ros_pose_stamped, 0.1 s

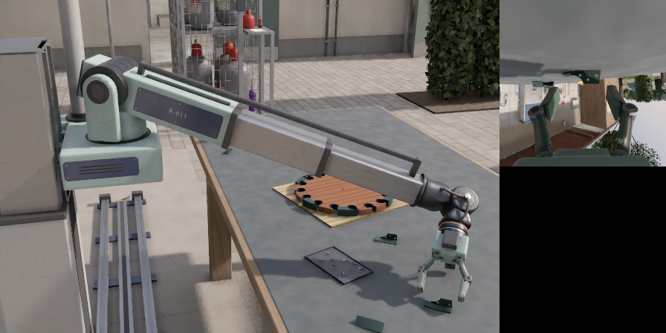R 708 -480 38, -52 -65 -55, 78 -62 0, 72. Base. Camera 83 -1375 728, 21 91 -37, 97 -22 -1
pose: {position: {x: 0.7075, y: -0.4797, z: 0.0376}, orientation: {x: 0.792, y: 0.383, z: -0.428, w: 0.206}}
gripper: {position: 0.0723}
base: {forward: 0.0000, left: 0.0000, turn_left: 0.000}

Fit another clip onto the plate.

pose: {position: {x: 0.7082, y: -0.4789, z: 0.0347}, orientation: {x: 0.792, y: 0.383, z: -0.428, w: 0.206}}
base: {forward: 0.0000, left: 0.0002, turn_left: 0.000}
